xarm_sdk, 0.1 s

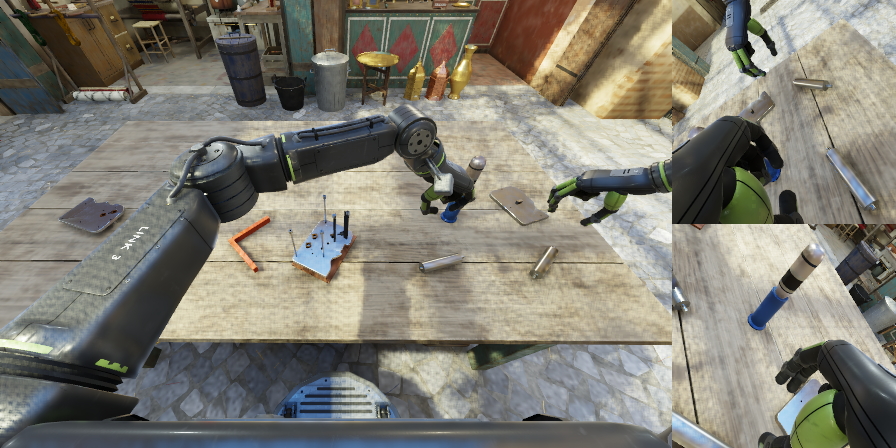R 479 -553 147, 1 0 -100, 72 70 1, 50, tips 15 14 124, 24 79 125, 6 79 125, -10 40 66, -21 39 60. L 454 -233 179, 1 -5 -100, -16 99 -5, 13, tips 17 -28 106, 17 -67 108, 7 -43 74, -10 -40 66, -22 -39 60. Base. Head 0 50. Camera 100 -4 563, 64 0 -77, 0 -100 0
right.set_servo_cartesian([479.2, -553.2, 147.2, 179.7, 0.1, 134.2])
right.set_gripper_position(440)
right.move_thumb(15.0, 14.4, 124.2)
right.move_index(23.6, 79.3, 125.4)
right.move_middle(6.0, 78.9, 125.4)
right.move_ring(-9.7, 40.0, 66.2)
right.move_little(-21.4, 39.4, 59.6)
left.set_servo_cartesian([453.9, -232.8, 178.8, -177.0, 0.1, -170.8])
left.set_gripper_position(111)
left.move_thumb(17.2, -27.7, 106.1)
left.move_index(17.2, -67.0, 107.8)
left.move_middle(6.6, -43.3, 73.7)
left.move_ring(-9.9, -40.3, 66.1)
left.move_little(-21.5, -38.9, 59.5)
base.move(0.0, 0.0, 0.0)
head.move(0.0, 50.0)

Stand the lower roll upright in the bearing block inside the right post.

right.set_servo_cartesian([478.4, -552.4, 145.6, 179.7, 0.1, 134.2])
right.set_gripper_position(439)
right.move_thumb(15.2, 14.6, 124.3)
right.move_index(23.6, 79.5, 125.4)
right.move_middle(6.5, 79.3, 125.3)
right.move_ring(-9.7, 40.0, 66.3)
right.move_little(-21.3, 39.4, 59.8)
left.set_servo_cartesian([453.8, -232.8, 178.8, -177.0, 0.1, -170.8])
left.set_gripper_position(112)
left.move_thumb(17.8, -28.1, 106.1)
left.move_index(17.6, -66.8, 107.9)
left.move_middle(6.6, -43.5, 73.4)
left.move_ring(-9.9, -40.5, 65.8)
left.move_little(-21.3, -39.0, 58.9)
